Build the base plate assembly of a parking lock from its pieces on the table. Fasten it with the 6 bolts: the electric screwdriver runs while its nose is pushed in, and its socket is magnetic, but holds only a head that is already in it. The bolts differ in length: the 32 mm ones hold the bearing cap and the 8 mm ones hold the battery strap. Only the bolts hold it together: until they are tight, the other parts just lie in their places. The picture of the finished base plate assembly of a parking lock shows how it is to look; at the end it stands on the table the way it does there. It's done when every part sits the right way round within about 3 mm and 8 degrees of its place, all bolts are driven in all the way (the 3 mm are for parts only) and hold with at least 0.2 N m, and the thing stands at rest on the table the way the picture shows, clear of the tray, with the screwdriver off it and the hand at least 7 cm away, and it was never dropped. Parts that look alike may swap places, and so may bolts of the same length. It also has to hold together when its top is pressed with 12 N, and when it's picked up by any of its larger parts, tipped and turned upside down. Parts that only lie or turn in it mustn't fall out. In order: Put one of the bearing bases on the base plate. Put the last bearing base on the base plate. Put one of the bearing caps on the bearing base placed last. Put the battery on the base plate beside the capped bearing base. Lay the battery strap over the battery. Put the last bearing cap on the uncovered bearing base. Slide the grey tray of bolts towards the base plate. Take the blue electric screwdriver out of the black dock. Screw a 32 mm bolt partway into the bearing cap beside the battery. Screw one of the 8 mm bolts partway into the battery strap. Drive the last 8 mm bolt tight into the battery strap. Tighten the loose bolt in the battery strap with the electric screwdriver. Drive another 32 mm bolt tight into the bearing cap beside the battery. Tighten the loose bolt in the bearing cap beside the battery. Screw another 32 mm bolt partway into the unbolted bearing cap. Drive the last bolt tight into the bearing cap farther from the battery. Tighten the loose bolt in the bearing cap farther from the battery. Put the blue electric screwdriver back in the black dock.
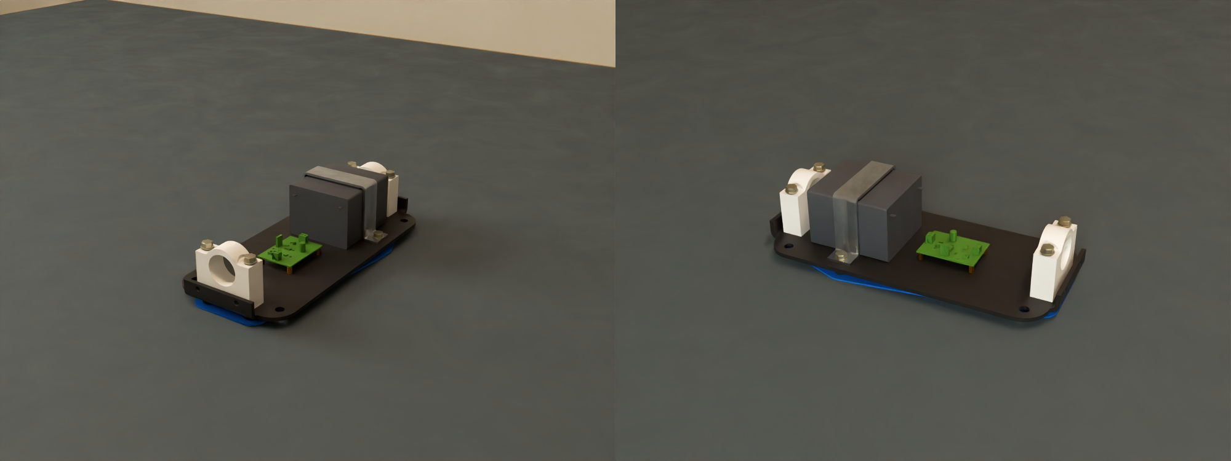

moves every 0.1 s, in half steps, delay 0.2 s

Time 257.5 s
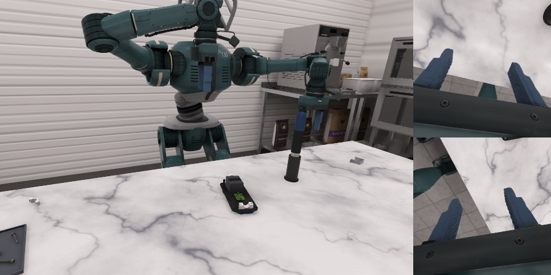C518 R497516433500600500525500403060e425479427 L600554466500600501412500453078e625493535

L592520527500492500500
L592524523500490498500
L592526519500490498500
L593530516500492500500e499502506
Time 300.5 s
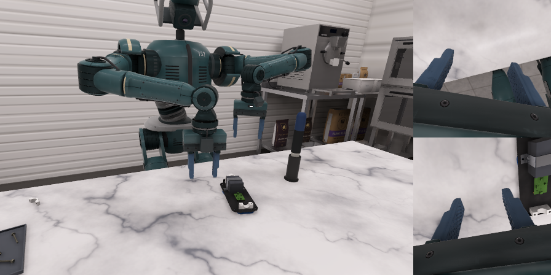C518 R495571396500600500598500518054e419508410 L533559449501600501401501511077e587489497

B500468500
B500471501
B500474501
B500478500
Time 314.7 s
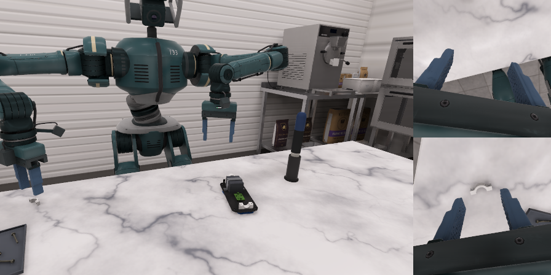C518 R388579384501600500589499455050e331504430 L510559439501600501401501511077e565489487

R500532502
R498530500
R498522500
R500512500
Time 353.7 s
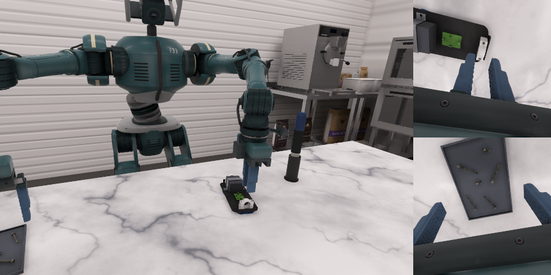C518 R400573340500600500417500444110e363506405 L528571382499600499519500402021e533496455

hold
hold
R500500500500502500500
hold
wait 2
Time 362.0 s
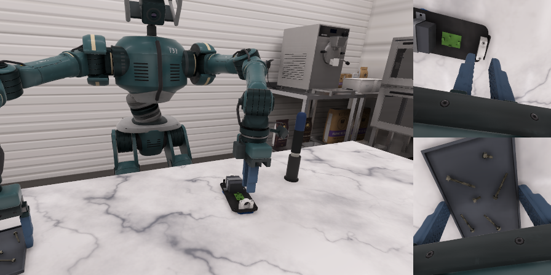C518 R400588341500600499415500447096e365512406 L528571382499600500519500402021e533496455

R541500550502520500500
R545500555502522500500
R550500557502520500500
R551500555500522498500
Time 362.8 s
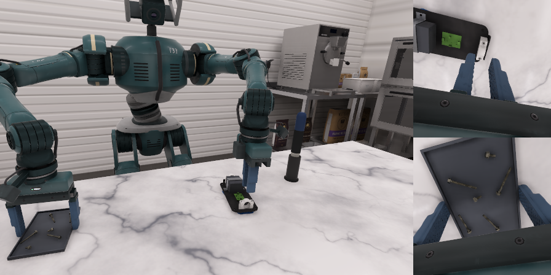C518 R416588361501600499403501475096e360512408 L528571382499600500519500402021e533496455

R547498555502520500500
R549498555502524498500e515498493
R545498553500524500500
R543498551500522500500 L500500502
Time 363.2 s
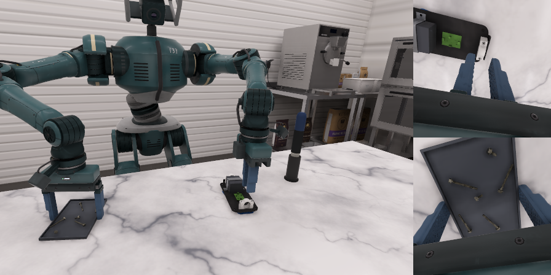C518 R426588373500600499400500495096e362512407 L528571382499600500519500402021e533496455

R541498552502520500500
R536498546502518500500
R532498537500514498500
R525498529500510498500
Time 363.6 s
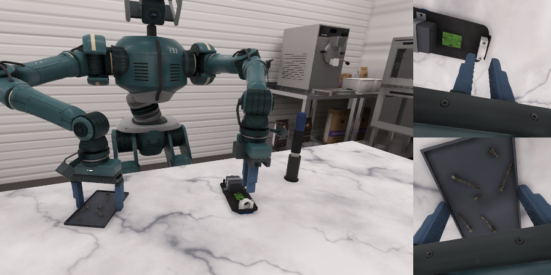C518 R433588383500600499401500510096e365513406 L527571382499600500519500402021e533496455

R518498520
R513498513500502498500
hold
R506498505
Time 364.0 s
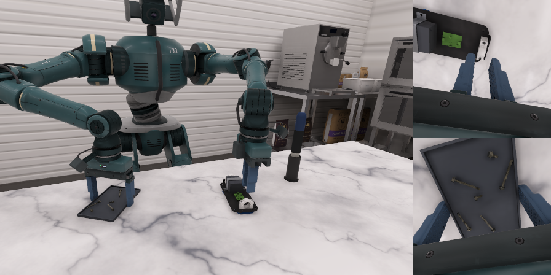C518 R438588389500600499402500519096e367514405 L528571382499600499519500402021e533496455

hold
hold
hold
hold
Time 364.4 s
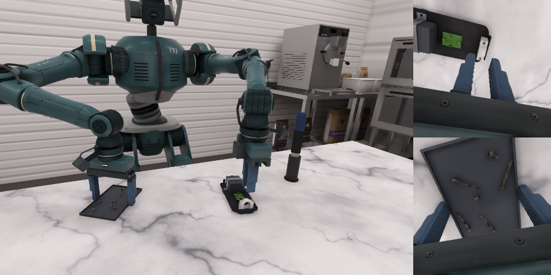C518 R439588389500600499402500519096e368514405 L528571382499600499519500402021e533496455

hold
R502498500500502498514
hold
R500498500500500500500
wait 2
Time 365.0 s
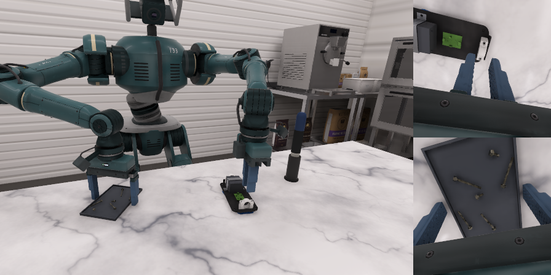C518 R439588389501600499402501520110e368514405 L528571382499600499519500402021e533496455

R500496500
R500490500
R500478500
R498468498
R498458498
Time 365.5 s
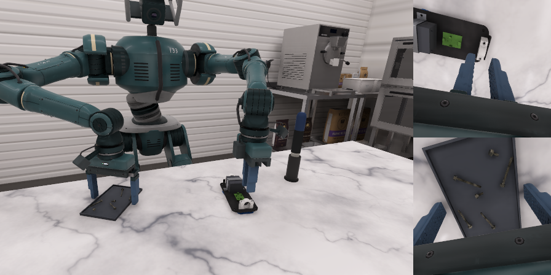C518 R439586389501600499402501520110e367513405 L528571382499600499519500402021e533496455

R500452502
R500452502
R500458500
R500470500
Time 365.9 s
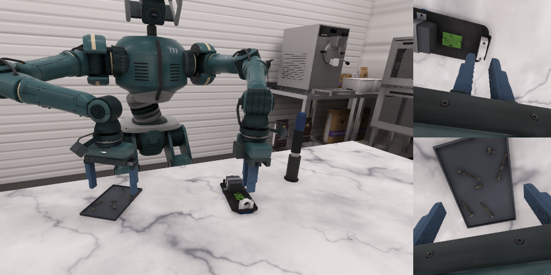C518 R439578389501600499402501520110e366510405 L528571382499600499519500402021e533496455

R500482500
R500490500
hold
hold
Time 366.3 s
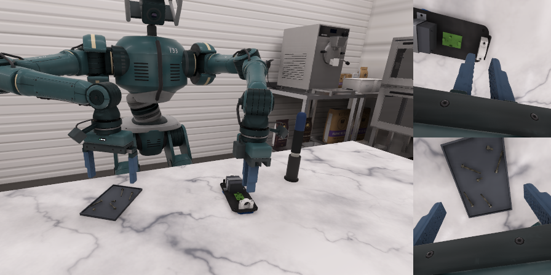C518 R439571389501600499402501520110e365507405 L528571382499600499519500402021e533496455

hold
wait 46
R500500500500498500460 L502500500500502500535
R500498500500492500460 L505494507500508500500
R502496500500482500460 L513486513500516500500
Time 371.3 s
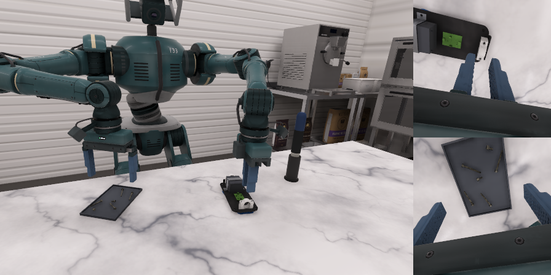C518 R439570389500600499402501519106e365507405 L528571382499600499518500402025e533496455

R502494500500466500460e502490498 L525472527500530500500
R502494498500452500460 L538460538500544500500
R502494498500440500460 L545450547500554500500
R500494500500434500460 L549446553500558500500
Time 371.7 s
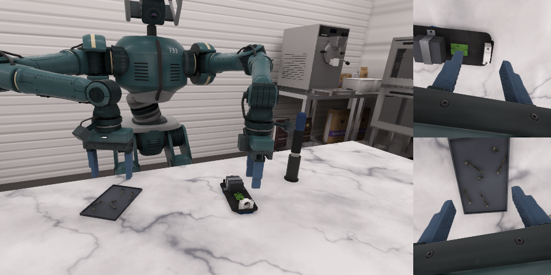C518 R439569389501600499400501494070e366506405 L533565388499600499496499400056e542490460

R500492500500432500460 L551446553500560498500
R502492500500430500462 L551446553502560498500
R502492500500430500500 L549448553502562500500
R502492500500432500500 L551448553502562500500
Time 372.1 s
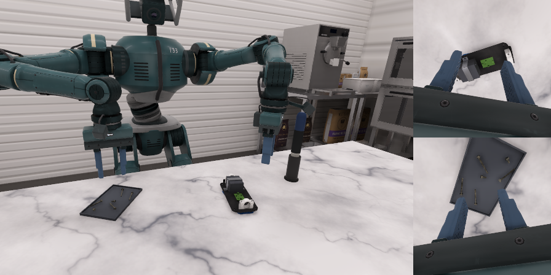C518 R439568389501600500416500445034e366505405 L544553399500600500452500412056e554482473

R502490500500432500500 L551448553500560500500
R502492498500432500500e504488498 L551448553500560500500
R502492498500434500500 L551446553502562500500
R502494500500442500500 L551446553502562500500
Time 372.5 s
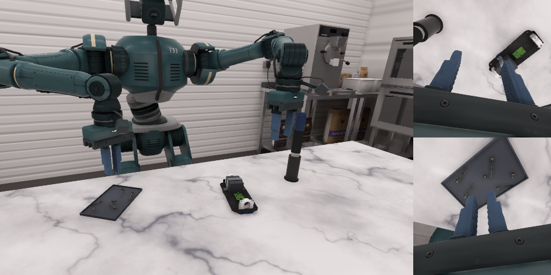C518 R440566389501600500450500414014e366504404 L554543410500600500421500439056e561479483

R502496500500458500500 L551448553502562500500
R502496500500472500500 L549446553500560500500
R500498500500486500500 L545450549500556500500
L544456543500552500500
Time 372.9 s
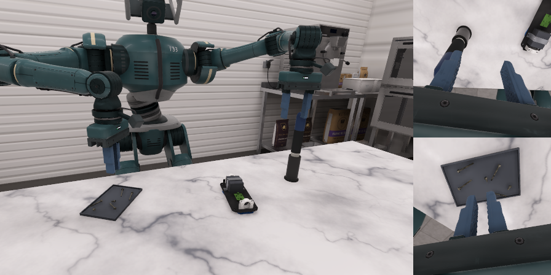C518 R440565389501600500486500401014e366503404 L566531422500600500402500482056e567475495

L533466532502540500500
L520478522502524498500
L509490511500512498500
L502496502500504500500
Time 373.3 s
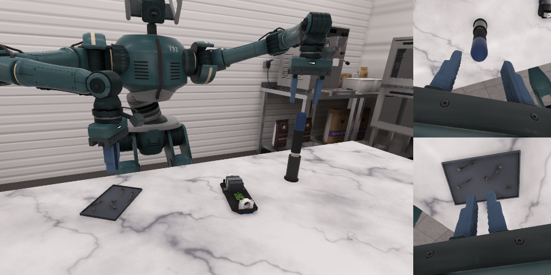C518 R440565389501600500490500401014e366503404 L574522431500600500402500518056e569474505

hold
hold
L500502500
hold
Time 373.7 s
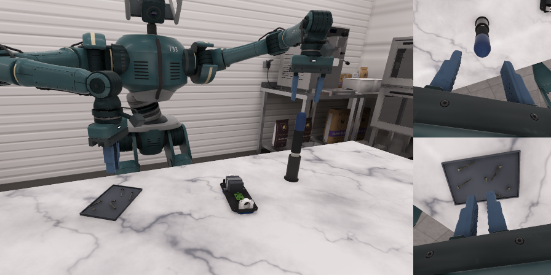C518 R440565389501600500490500401014e366503404 L575521431500600500402500520056e570474505

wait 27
L500504500
L500512500
L500524502498500500500
L500534502498500500494
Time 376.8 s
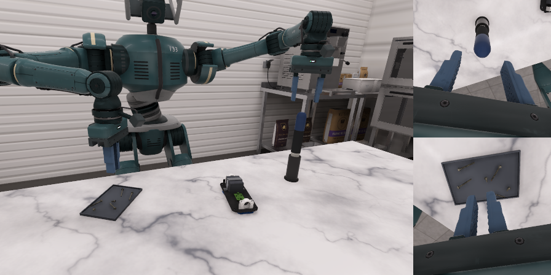C518 R440565389501600500490500401014e366503404 L575522431500600500402500520056e570475505

L500544502
L500550500
L500556500
L500556500500500500496
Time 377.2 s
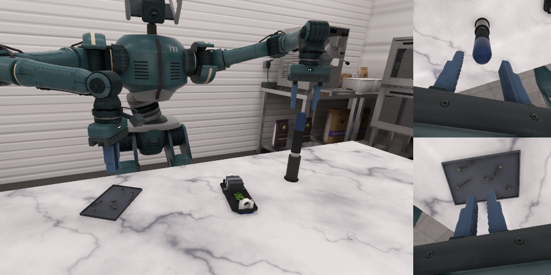C518 R440565389501600500490500401014e366503404 L575530431500600500402500520050e571479507

L500552500
L500546498
L500540498
L500530500
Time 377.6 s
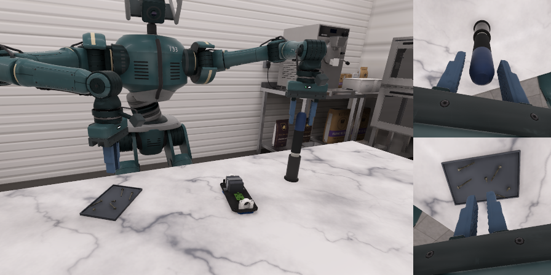C518 R440565389501600500490500401014e366503404 L575542431500600500402500520046e572483506

L500520500
L500512500
hold
hold
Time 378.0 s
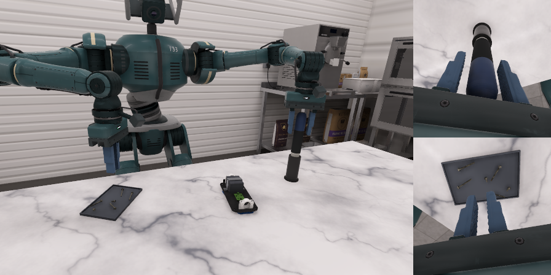C518 R440565389501600500490500401014e366503404 L575548431500600500402500520046e572484506

L500500500498500500460
L500500500498500500460
L500498500500500500460
hold
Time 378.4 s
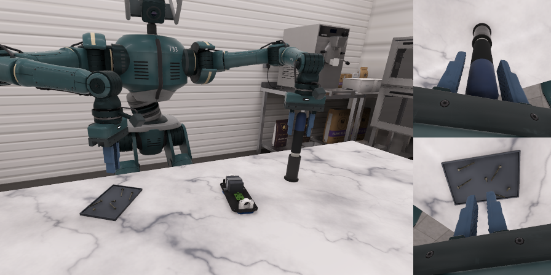C518 R440565389501600500490500401014e366503404 L575549431500600499402500520041e572485506

hold
hold
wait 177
R500502498500504500500
R500506496500512500500 L500496500
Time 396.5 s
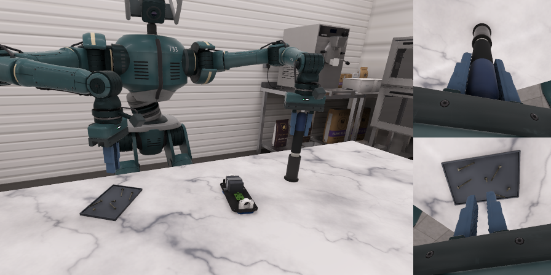C518 R440565389501600500490500401014e366503404 L575549431500600499402500520031e572485506

R501516490500526500500 L500488500
R502526484500544500500 L500474500
R500534478500560500500 L500456500e498480502
R500540476500566500500 L498442502
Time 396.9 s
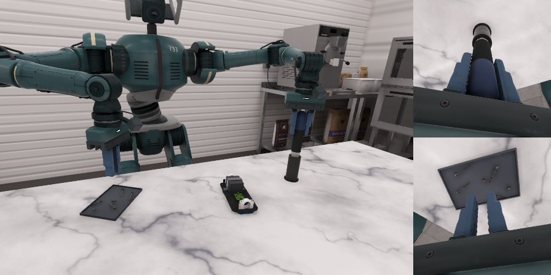C518 R440568387501600500470500405014e367504404 L575546431500600499402500520031e572484506

R500542478500562500500 L498434502
R502542484500546500500 L500428500
R501538490498530500500 L496428496500502502500
R501528494498514500500 L487436491499510506500
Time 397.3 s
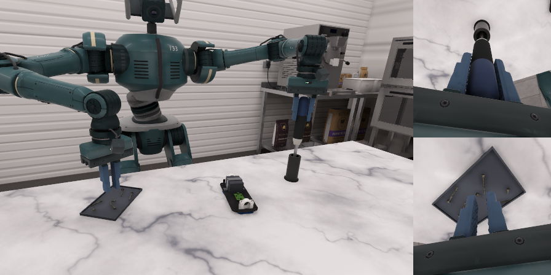C518 R441576383501600500434501425014e369507404 L575534431500600499402500519031e572480507

R500516498500504500500 L476454481497520510500
R500506500 L457478467494534518500
L440498458494548523500e488502463
L429512449489558527500
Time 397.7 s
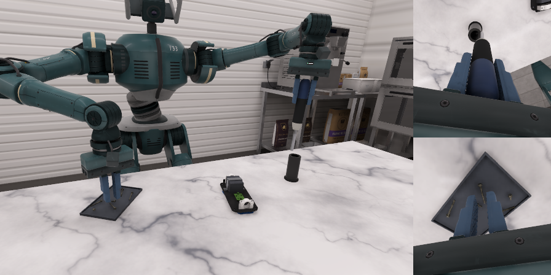C518 R441581382500600500427500432014e371511404 L569523427491600498406493535031e570477503

L423520446485560529500
L421524446481560530500
L423524444477558530500
L423524444473558529500
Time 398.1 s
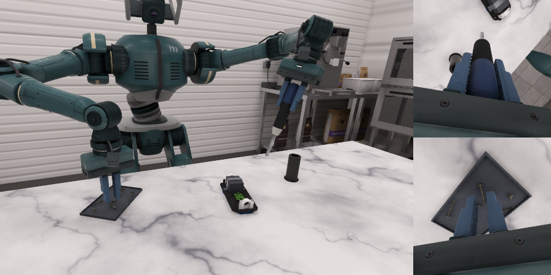C518 R441581382500600500427500432014e370511404 L554526417471596497430481569031e567479495

L425526446471554529500
L431526451471548527500
L442522458473542523500e476530457
L459514470480528516500
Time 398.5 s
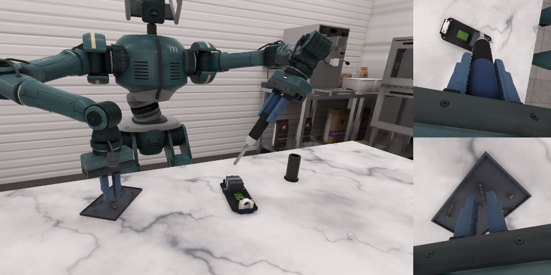C518 R441581382500600500427500432014e370511404 L536533404446584496474488596031e562490481

L476508483489516509500
L490504495
R500500500 L498498498498502502500
hold
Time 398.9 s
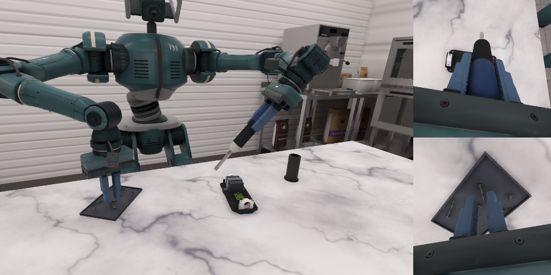C518 R441581382500600500427500432014e371510404 L530536399439579497489496599031e559493476

hold
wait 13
R500502500
R500506500
R500510500
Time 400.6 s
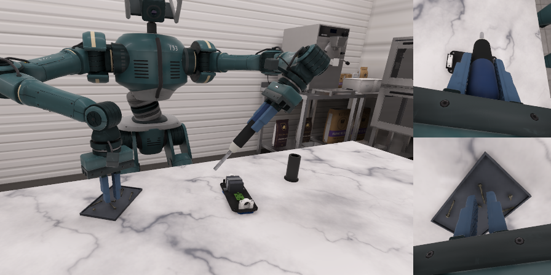C518 R441581382500600500427500432014e371510404 L530535399439579496490497599031e559494476

R500512500
R500512500
R500510500
R500510500
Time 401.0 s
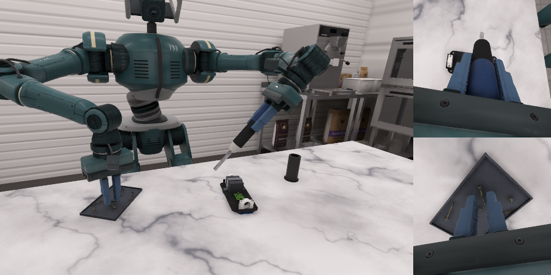C518 R441584382500600500427500432014e371512404 L530535399439579496490497599031e559494476

R498512500
R498512500
R500508500
R502506502
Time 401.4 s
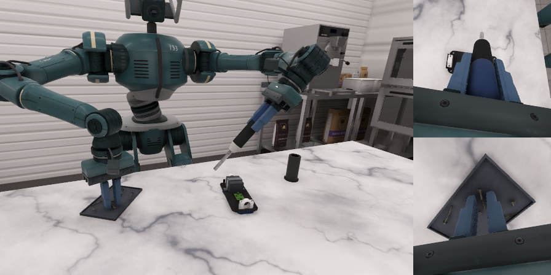C518 R441586381500600500427500432014e371512404 L530535399439579496490497599031e559494476

R500504502
R500504500
R500506500
R500500500
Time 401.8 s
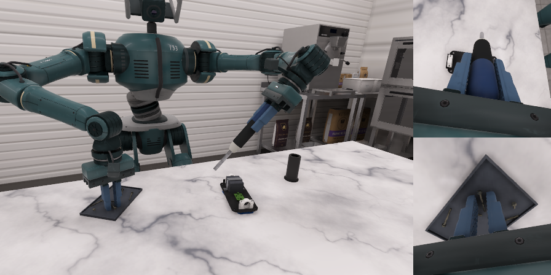C518 R441587382500600500427500432014e372513404 L530535399439579496490497599031e559494476

hold
hold
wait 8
R498500502500500500486
hold
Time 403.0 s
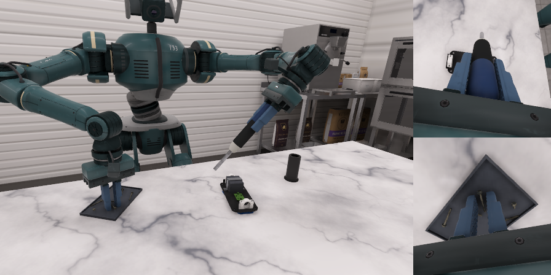C518 R441587382500600500427500432014e372513404 L530535399439579496490497599031e559494476

hold
hold
hold
hold
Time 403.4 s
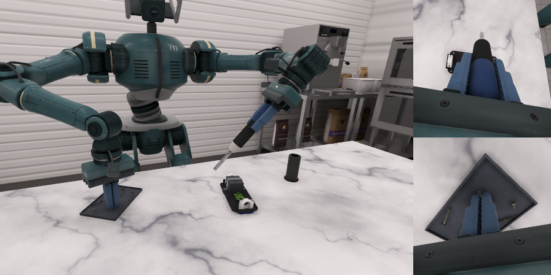C518 R441587382500600500427500432002e371513404 L530535399439579496490497599031e559494476

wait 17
R500494500
R502488500
R506476503500498496500
R514468505499494494500
R533464507499484486500
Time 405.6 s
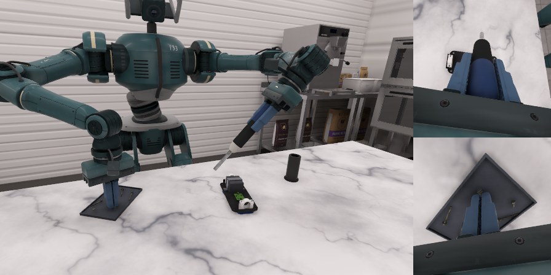C518 R441585382501600500427501432001e371512404 L530535399439579496490497599031e559494476

R555466514498474476500
R576472520495464465500
R592474525494458457500
R598474528491456455500
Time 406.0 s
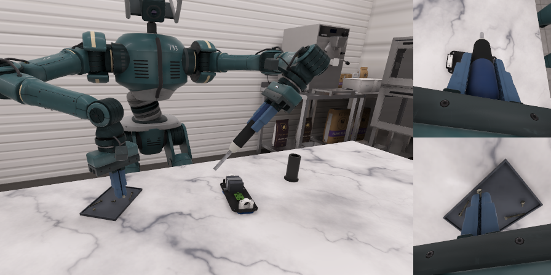C518 R450578384515599500439509421001e371511404 L530535399439579496490497599031e559494476

R597474530487456454500
R598472528483458454500
R598474526481460454500
R592478525478464456500e522524502
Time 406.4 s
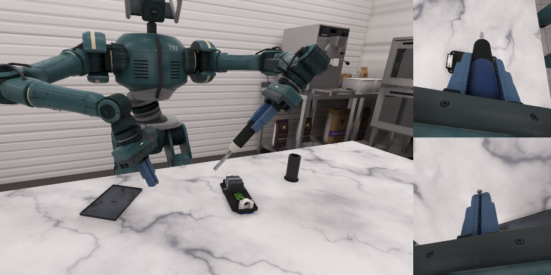C518 R472572390547588502473516405001e373516405 L530535399439579496490497599031e559494476

R584482523478470460500
R569494517483478470500
R555504512488486481500
R540512506493494489500
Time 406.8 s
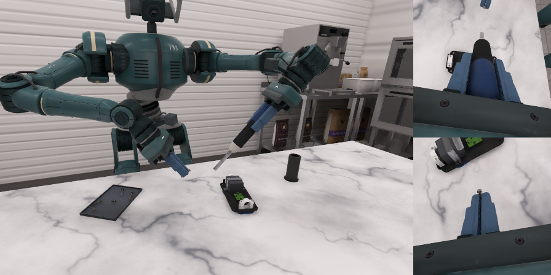C518 R489568395569572504500506400001e378520405 L530535399439579496490497599031e559493476

R526514503
R516514502
R510508503
R504504500
